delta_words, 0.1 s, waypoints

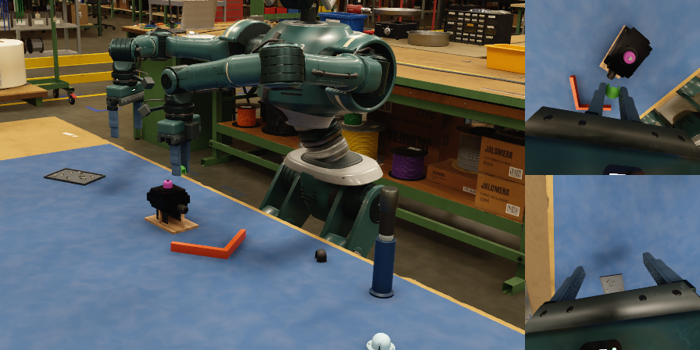R -354 438 1805, 0 100 0, -37 0 -93, 104. L -180 467 1541, 1 100 0, 46 -1 89, 24. Base. Camera 1377, 1 30 96, 100 -2 0

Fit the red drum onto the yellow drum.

R right 1 tipright 1 L left 30 down 10 away 30 cw 11 close 24 B501501500
